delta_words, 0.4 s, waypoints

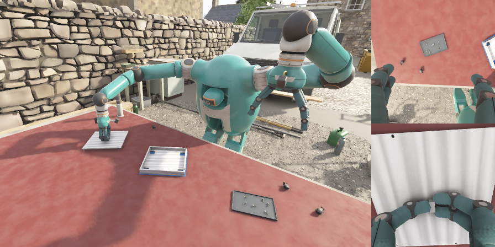R -435 539 916, 0 100 0, 7 0 -100, 3, tips 0 -12 129, 12 8 130, -12 8 130. L 271 211 501, 0 100 0, -79 0 61, 126, tips 0 75 145, 12 -74 147, -12 -74 147. Base. Camera 1312, 1 43 90, 100 -2 0

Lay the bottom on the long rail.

R up 8 close 2t500509495i500492496m500493497 L up 1 tipaway 0 B500500500
